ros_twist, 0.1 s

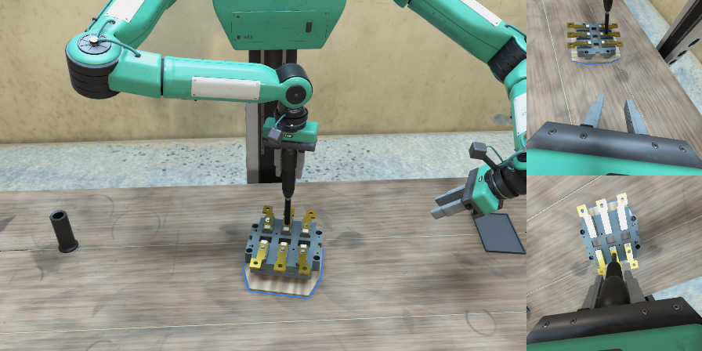R 436 5 235, 1 0 -100, -26 -97 0, 35. L 545 315 210, -35 -60 -72, -87 49 1, 36. Camera 1298 -93 864, -80 4 -60, 5 100 0

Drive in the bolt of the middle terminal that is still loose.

right_twist: {linear: {x: 0.000, y: 0.000, z: 0.000}, angular: {x: 0.00, y: 0.00, z: 0.00}}
right_gripper: {position: 0.000}
left_twist: {linear: {x: 0.000, y: 0.000, z: 0.000}, angular: {x: 0.00, y: 0.00, z: 0.00}}
left_gripper: {position: 0.036}
